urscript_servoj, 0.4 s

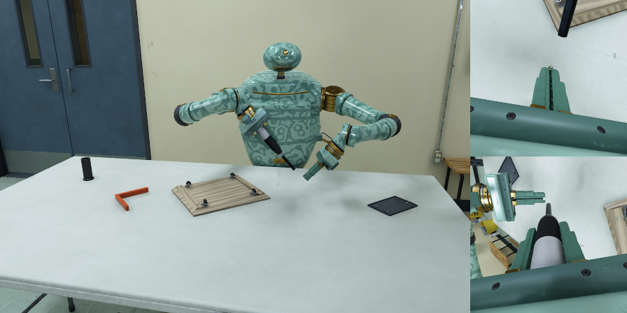R joints 99 35 -68 94 -99 88 18, 557 -46 225, 1 64 -77, 26 -74 -62, 31. L joints 86 42 -74 94 -96 73 -69, 564 88 99, 2 -67 -74, -100 2 -5, 2. Torso joints 197. Base. Camera 1825 -62 578, -95 -9 -30, -9 100 -2
servoj([1.7288, 0.6050, -1.1949, 1.6424, -1.7343, 1.5386, 0.3079]) # right
rq_move(183) # right
servoj([1.5027, 0.7317, -1.2884, 1.6467, -1.6744, 1.2785, -1.1989]) # left
rq_move(251) # left
set_torso([0.197])
set_base([0.000, 0.000, 0.0000])

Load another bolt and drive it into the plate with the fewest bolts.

servoj([1.7187, 0.6037, -1.1919, 1.6438, -1.7315, 1.5299, 0.3110]) # right
rq_move(255) # right
servoj([1.4827, 0.7168, -1.2730, 1.6530, -1.6597, 1.2568, -1.1437]) # left
rq_move(255) # left
